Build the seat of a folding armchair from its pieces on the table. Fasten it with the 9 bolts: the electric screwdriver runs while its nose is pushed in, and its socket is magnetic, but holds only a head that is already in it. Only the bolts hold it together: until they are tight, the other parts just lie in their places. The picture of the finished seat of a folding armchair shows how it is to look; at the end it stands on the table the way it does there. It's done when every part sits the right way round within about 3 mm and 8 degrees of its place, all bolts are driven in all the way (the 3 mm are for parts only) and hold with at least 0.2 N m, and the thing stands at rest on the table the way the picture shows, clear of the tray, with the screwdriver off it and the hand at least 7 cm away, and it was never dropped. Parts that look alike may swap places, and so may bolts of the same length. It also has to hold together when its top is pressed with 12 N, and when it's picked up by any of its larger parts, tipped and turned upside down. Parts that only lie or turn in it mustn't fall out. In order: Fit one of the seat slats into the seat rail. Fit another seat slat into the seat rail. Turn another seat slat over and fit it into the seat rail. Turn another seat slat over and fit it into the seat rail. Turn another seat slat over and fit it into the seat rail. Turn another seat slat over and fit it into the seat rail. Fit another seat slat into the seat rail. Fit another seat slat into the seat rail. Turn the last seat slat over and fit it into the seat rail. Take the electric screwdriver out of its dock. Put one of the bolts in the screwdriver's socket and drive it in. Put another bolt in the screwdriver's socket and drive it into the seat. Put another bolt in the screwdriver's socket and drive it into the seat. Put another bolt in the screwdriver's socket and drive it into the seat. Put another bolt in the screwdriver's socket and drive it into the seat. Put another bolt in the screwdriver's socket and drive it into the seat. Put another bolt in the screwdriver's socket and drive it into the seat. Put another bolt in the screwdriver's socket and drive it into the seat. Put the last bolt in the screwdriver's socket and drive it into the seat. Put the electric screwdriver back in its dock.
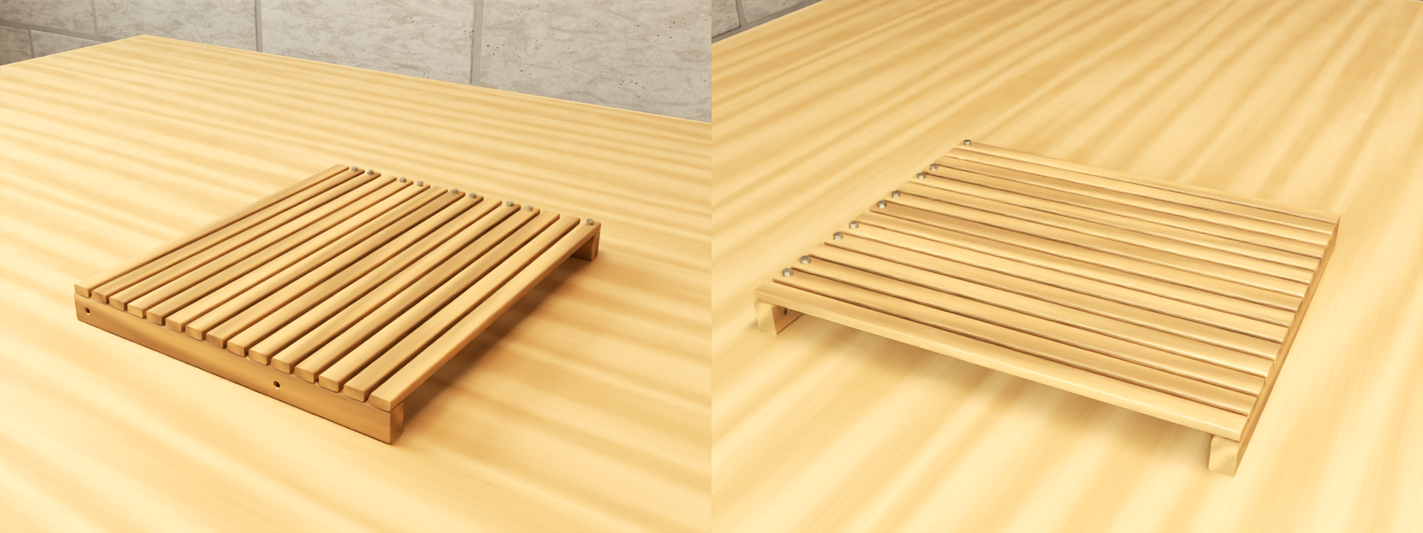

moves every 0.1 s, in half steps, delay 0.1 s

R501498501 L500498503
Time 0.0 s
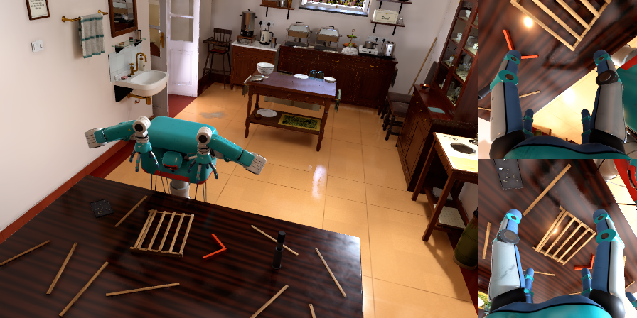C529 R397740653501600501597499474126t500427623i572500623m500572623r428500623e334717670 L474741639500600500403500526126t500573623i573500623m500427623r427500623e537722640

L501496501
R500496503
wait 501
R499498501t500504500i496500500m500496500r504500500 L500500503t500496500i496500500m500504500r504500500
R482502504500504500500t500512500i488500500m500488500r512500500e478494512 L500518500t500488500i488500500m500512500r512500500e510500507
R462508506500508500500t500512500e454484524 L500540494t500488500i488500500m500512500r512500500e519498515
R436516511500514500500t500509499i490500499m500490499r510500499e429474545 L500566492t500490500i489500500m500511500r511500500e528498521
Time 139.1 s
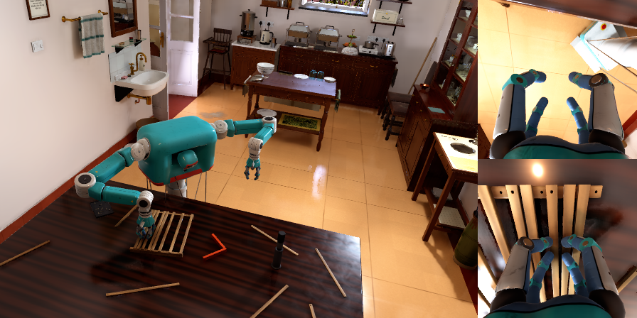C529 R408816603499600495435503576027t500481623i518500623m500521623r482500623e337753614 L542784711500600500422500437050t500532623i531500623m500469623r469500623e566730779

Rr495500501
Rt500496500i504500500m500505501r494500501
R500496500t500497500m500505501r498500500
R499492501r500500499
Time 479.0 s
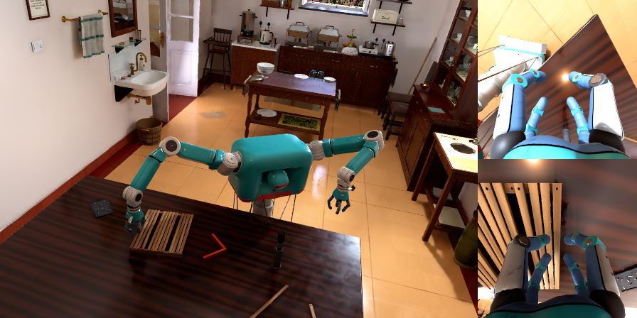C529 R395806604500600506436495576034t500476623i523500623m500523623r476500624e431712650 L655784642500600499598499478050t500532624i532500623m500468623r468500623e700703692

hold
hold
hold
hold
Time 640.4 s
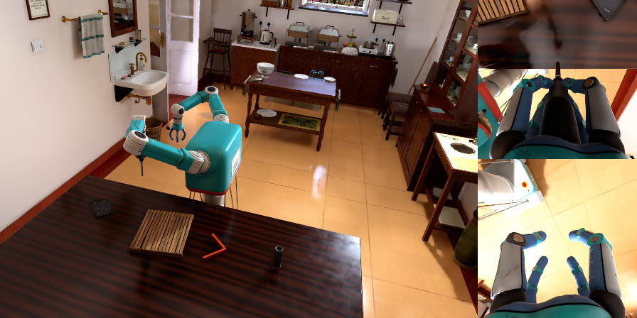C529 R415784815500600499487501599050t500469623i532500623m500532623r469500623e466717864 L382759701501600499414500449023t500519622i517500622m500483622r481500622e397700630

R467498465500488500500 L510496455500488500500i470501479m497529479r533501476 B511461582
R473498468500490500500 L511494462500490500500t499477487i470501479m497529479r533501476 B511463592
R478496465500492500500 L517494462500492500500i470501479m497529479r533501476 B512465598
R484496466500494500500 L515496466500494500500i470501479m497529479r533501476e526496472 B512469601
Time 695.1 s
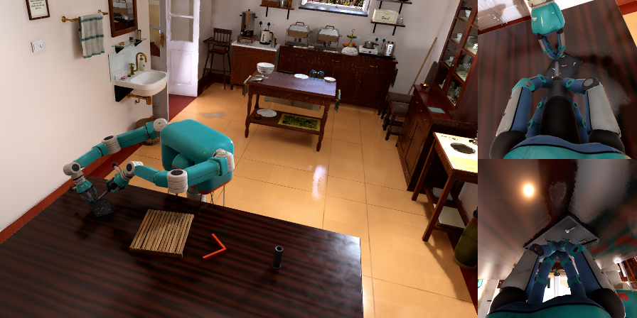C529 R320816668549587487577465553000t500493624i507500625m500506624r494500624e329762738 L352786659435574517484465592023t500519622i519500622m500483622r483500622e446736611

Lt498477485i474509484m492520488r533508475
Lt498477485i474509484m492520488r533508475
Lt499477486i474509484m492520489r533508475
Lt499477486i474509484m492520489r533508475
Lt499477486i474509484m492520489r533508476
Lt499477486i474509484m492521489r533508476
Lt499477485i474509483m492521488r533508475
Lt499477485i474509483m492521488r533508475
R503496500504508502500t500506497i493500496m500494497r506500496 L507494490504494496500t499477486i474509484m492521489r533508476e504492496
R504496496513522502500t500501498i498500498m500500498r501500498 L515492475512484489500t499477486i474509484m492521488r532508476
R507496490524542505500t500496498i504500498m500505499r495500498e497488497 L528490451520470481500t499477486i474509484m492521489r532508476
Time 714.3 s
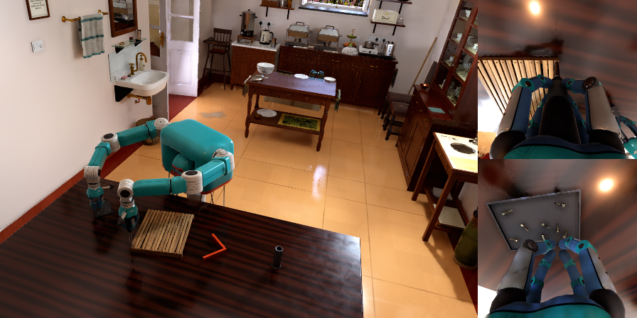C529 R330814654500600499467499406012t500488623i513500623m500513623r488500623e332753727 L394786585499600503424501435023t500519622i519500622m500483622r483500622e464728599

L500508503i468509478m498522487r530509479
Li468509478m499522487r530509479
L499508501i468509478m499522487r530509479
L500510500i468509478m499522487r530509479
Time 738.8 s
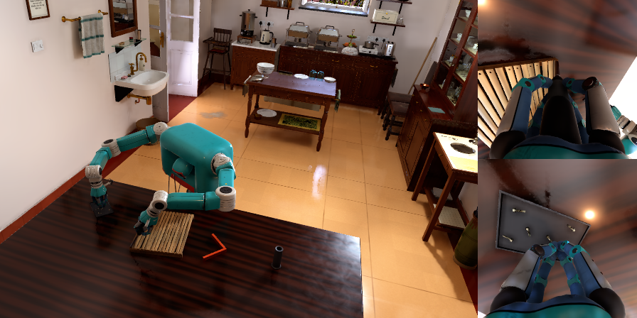C529 R334816659512599497522494403000t500494625i506500625m500505624r495500624e330766733 L408790583454588508432471433023t500519622i519500622m500484622r483500622e504741589

R490488510485430490500 L501482499t501477486i466503475m503526483r529503480
R490488510482430490500 L499468501499502501500t501477486i466503475m503526483r528503481
R491486511480430491500 L495460513494508503500i466503475m503526483r528503480
R490488512480432491500 L486466529490520504500i466503475m503526483r528503480
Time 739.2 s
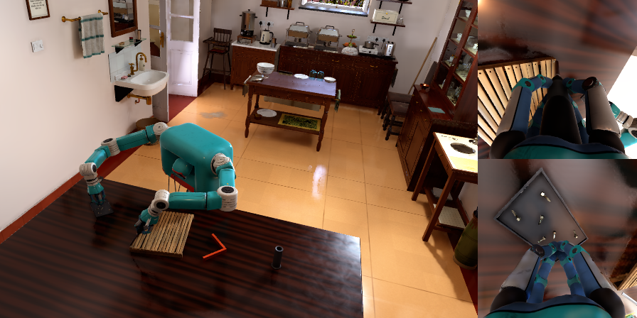C529 R332814661523597493566479428000t500494625i506500625m500505624r495500624e328766736 L408786583452587509432469434023t500519622i519500622m500484622r483500622e506740589

R488488511478432491500 L470478553480540508500i466503475m503526483r528503480
R490490510475432491500 L458486575470554512500i466503475m504526483r528503480
R491488511473434492500e495498510 L452486586467560515500i466503475m504526483r528503480
R491488511472434494500 L451486588466562516500i466503475m504526483r528503480
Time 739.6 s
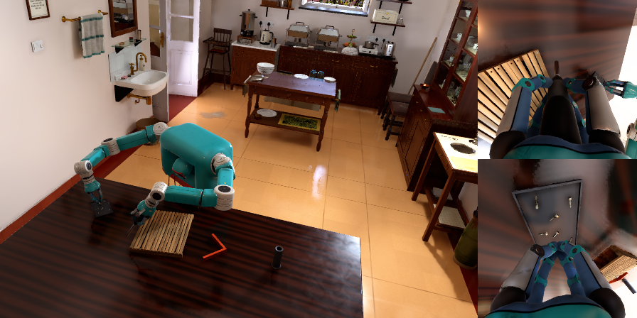C529 R329812663533594491590465474000t500494625i506500625m500505624r495500623e328766739 L401782596449586510418456464023t500519622i519500622m500484622r483500622e501739589

R490488510469434493500 L449488586464562515500t501476486i466503475m504526484r528503481
R488490508469436493500 L449486586463562516500t501476486i466503475m504526484r528503481e445496506
R490490510469440493500 L451484588463562516500t501477486i466503475m504526484r528503481
R493490510470448495500e500500503 L452486586463560516500t501477486i466503475m504526483r528503481
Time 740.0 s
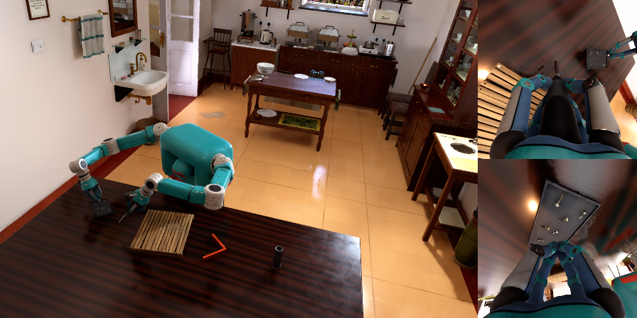C529 R327810665543589488588461526000t500494625i506500625m500505624r495500623e327767740 L390780615445583512419444518023t500519622i519500622m500484622r483500622e490740590

R494490508477462497500 L451484588461558517500i466503475m504526483r528503480
R497494506484476498500 L452488589461558517500t501476486i466503475m504526484r528503481
R501498501493488498500 L452490586461558517500t501476486i466503475m504526484r528503481
L452488584460558519500t501477486i466503475m504526483r528503481
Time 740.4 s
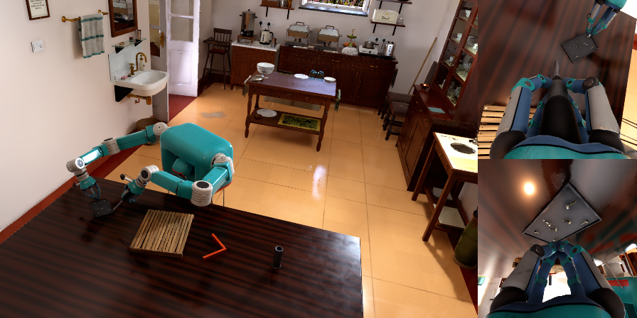C529 R326809666548587486578465552000t500494625i506500625m500505624r495500623e327767741 L380778631441580513441447561023t500519622i519500622m500484622r483500622e476738593

R501496501 L451488585460556519500t501477486i466503475m504526483r528503481
L448492582458554517500i466503475m504526484r528503481
L447496575463548516500t501476486i466503475m504526484r528503481
L454502560473536512500t501476486i466503475m504526484r528503481
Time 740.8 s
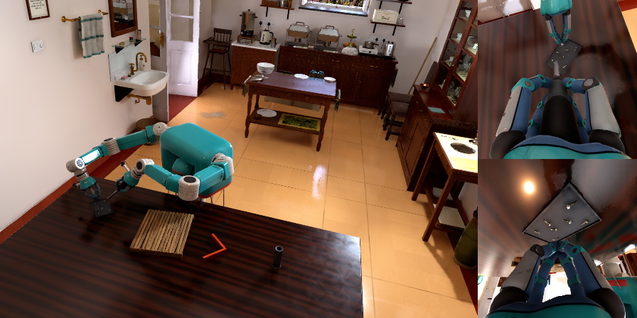C529 R326809666549586487577465553000t500494625i506500625m500505624r495500623e327767740 L367777651437576515485469594023t500519622i519500622m500484622r483500622e461737600

L466512534487518507500t501477486i466503475m504526484r528503481
L478516512t501477486i466503475m504526484r528503481
L491510503499500501500t501477486i466503475m504526484r528503481
Lt501477486i465503475m504526484r528504481
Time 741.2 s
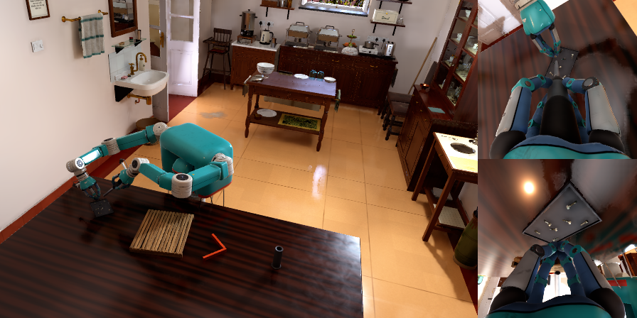C529 R326809666549586487577465553000t500494625i506500625m500505624r495500623e327767740 L359780657436575516498477597023t500519622i519500622m500484622r483500622e452738606

Lt501477486i465503475m504526484r528504481
Lt501477486i466503475m504526484r528504481
Lt501477486i466503475m504526484r528504481
Lt501477486i466503475m504526484r528504481
Lt501477486i466503475m504526484r528504481
Lt501477486i466503475m504526484r528504481
Lt501477486i466503475m504526484r528504481
Lt501477486i466503475m504526484r528504481
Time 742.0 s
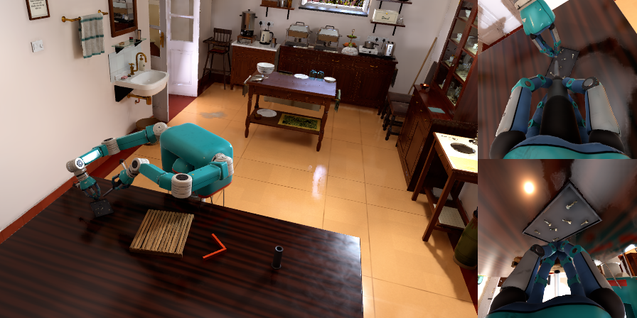C529 R326809666549586487577465553000t500494625i506500625m500505624r495500623e327767740 L359780657435575516498478597023t500519622i519500622m500484622r483500622e452738606

Lt501477486i466503475m504526484r528504481
Lt501477486i466503475m504526484r528504481
Lt501477486i466503475m504526484r528504481
Lt501477486i466503475m504526484r528504481
Lt501477486i466503475m504526484r528504481
Lt501477486i466503475m504526484r528504481
Lt501477486i466503474m504526484r528504481
Lt501477486i466503474m504526484r528504481
Lt501477486i466503475m504526484r528504481
Lt501477486i466503475m504526484r528504481
Lt501477486i466503475m504526484r528504481
Lt501477486i466503475m504526484r528504481
Lt501477486i466503475m504526484r528504481
Lt501477486i466503475m504526484r528504481
Lt501477486i466503475m504526484r528504481
Lt501477486i466503475m504526484r528504481
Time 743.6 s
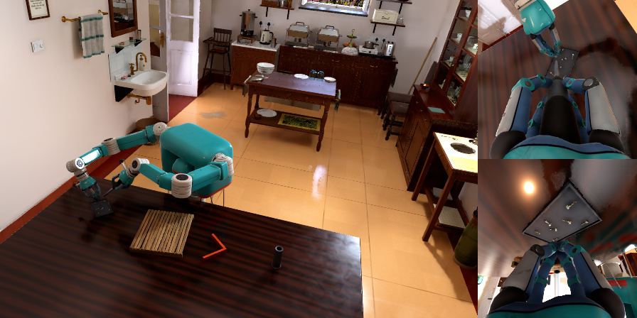C529 R326809666549586487577465553000t500494625i506500625m500505624r495500623e327767740 L359780657435575516498478597023t500519622i519500622m500484622r483500622e452738606

Lt501477486i466503475m504526484r528504481
Lt501477486i466503475m504526484r528504481
Lt501477486i466503475m504526484r528504481
L501494501511490497500t501477486i466503475m504526484r528504481
L503494503524474494500t501477486i466503475m504526484r528504481
L503496503529468492500t501477486i466504475m504526484r528504481e500506500
L503496503529468492500t501477486i466504475m504526484r528504482
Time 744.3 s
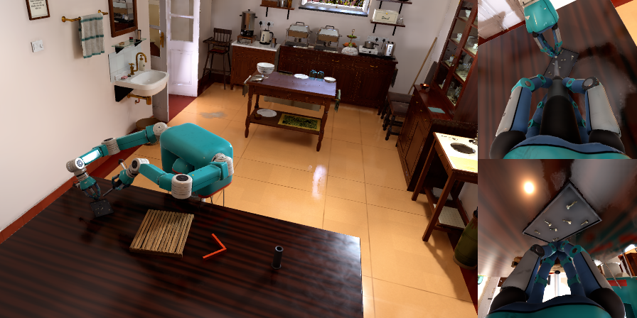C529 R326809666549586487577465553000t500494625i506500625m500505624r495500623e327767740 L359780657436575517489469594023t500519622i519500622m500484622r483500622e452740606

L501494501520478495500t501477486i466504475m504526484r528504482
Lt501477486i466504475m504526484r528504481
L501496501501498501500t501477486i466504475m504526484r528504482
Lt501477486i466504475m504526484r528504482
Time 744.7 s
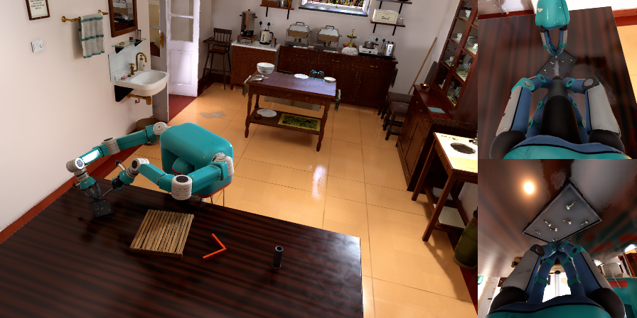C529 R326809666549586487577465553000t500494625i506500625m500505624r495500623e327767740 L359780658436575517473457586023t500519622i519500622m500484622r483500622e452741606

Lt501477486i466504475m504526484r528504482
Lt501477486i466504475m504526484r528504482
Lt501477486i466504475m504526484r528504482
Lt501477486i466504475m504525484r528504482
Lt501477486i466504475m504525484r528504482
Lt501477486i466504475m504525484r528504482
Lt501477486i466504475m504525484r528504482
Lt501477486i466504475m504525484r528504482
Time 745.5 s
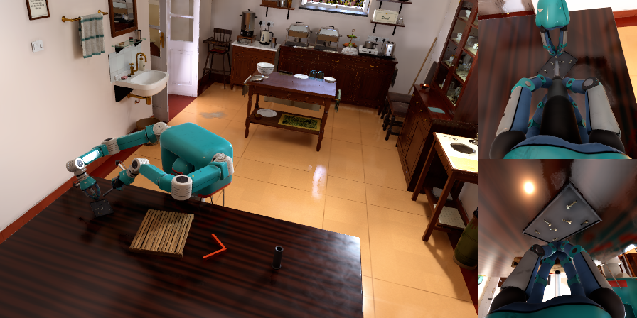C529 R326809666549586487577465553000t500494625i506500625m500505624r495500623e327767740 L360780658435574517473456586023t500519622i519500622m500483622r483500622e452741605

Lt501477486i466504475m504525484r528504482
Lt501477486i466504475m504525484r528504482
Lt501477486i466504474m504525484r528504481
Lt501477486i466504474m504525484r528504481
Lt501477486i466504475m504525484r528504481
Lt501477486i466504475m504525484r528504481
Lt501477486i466504475m504525484r528504482
Lt501477486i466504475m504525484r528504482
Lt501477486i466504474m504525484r528504481
Lt501477486i466504474m504525484r528504481
Lt501477486i466504475m504525484r528504481
Lt501477486i466504475m504525484r528504481
Lt501477486i466504475m504525484r528504482
Lt501477486i466504475m504525484r528504482
Lt501477486i466504474m504525484r528504481
Lt501477486i466504474m504525484r528504481
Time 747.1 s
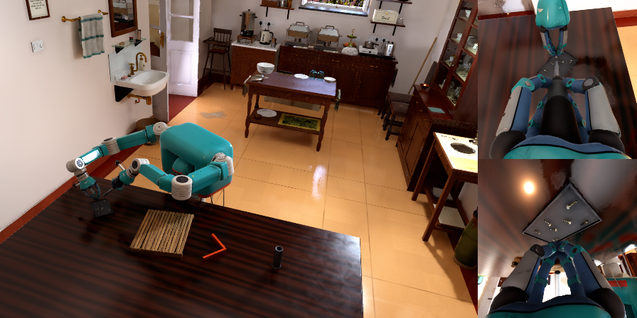C529 R326809666549586487577465553000t500494625i506500625m500505624r495500623e327767740 L360780658435574517473456586023t500519622i519500622m500484622r483500622e452741605

Lt501477486i466504475m504525484r528504482
Lt501477486i466504475m504525484r528504482
Lt501477486i466504474m504525484r528504481
Lt501477486i466504474m504525484r528504481
Lt501477486i466504475m504525484r528504482
Lt501477486i466504475m504525484r528504482
Lt501477486i466504474m504525484r528504481
Lt501477486i466504474m504525484r528504481
Lt501477486i466504475m504525484r528504482
Lt501477486i466504475m504525484r528504482
L499498501t501477486i466504474m504525484r528504481
L486504505497502500500t501477486i466504474m504525484r528504481
L476512506494504500500t501477486i466504474m504525484r528504481
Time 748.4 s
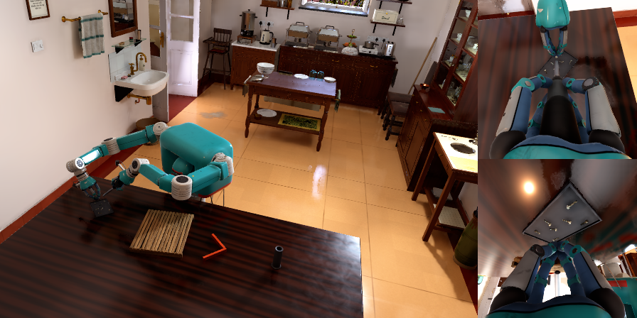C529 R326809666549586487577465553000t500494625i506500625m500505624r495500623e327767740 L359780658435574517473456586023t500519622i519500622m500484622r483500622e452741606

L473514509496506501500t501477486i466504475m504525484r528504482
L480512508496504501500t501477486i466504474m504525484r528504481
L491504505t501477486i466504474m504525484r528504481
R501496501 Lt501477486i466504474m504525484r527504481
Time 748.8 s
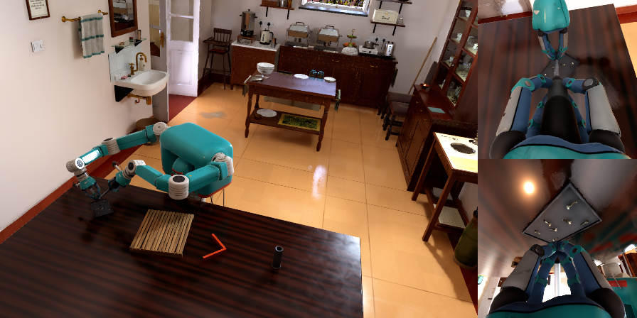C529 R326809666549586487577465553000t500494625i506500625m500505624r495500623e327767740 L354784659436575517476459588023t500519622i519500622m500484622r483500622e448743609

L501496501t501477486i466504474m504525484r527504481
Lt501477486i466504474m504525484r527504481
Lt501477486i466504475m504525484r527505482
Lt501477486i466504475m504525484r527505482
Lt501477486i466504475m504525484r527505482
Lt501477486i466504474m504525484r527505481
Lt501477486i466504474m504525484r527505481
Lt501477486i466504475m504525484r527505482
Lt501477486i466504475m505525484r527505482
Li466504475m505525485r527505482
Lt501477486i466504474m505525484r527505481
Lt501477486i466504474m505525484r527505481
Lt501477486i466504475m505525484r527505482
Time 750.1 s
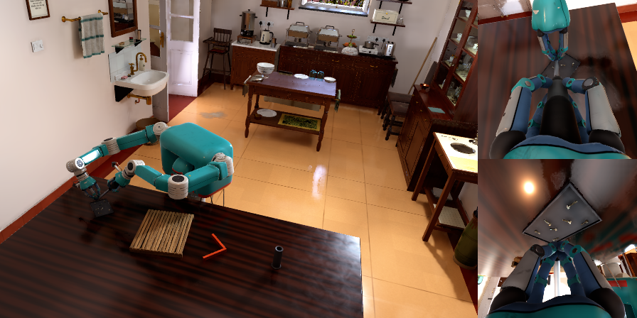C529 R326809666549586487577465553000t500494625i506500625m500505624r495500623e327767740 L353784659436575516476460588023t500519622i519500622m500483622r483500622e447743609

Li466504475m505525485r527505482
Li466504475m505525485r527505482
Li466504475m505525485r527505482
Lt501477486i466504475m505525484r527505482
Lt501477486i466504475m505525484r527505482
Lt501477486i466504474m505525484r527505482
Lt501477486i466504474m505525484r527505482
Lt501477486i466504474m505525484r527505482
Lt501477486i466504474m505525484r527505482
L501496504t501477486i466504474m505525484r527505482
L500498506t501477486i466504474m505525484r527505482
Lt501477486i466504474m505525484r527505482
L501498501t501477486i466504474m505525484r527505482
L500498500t501477486i466504474m505525484r527505482
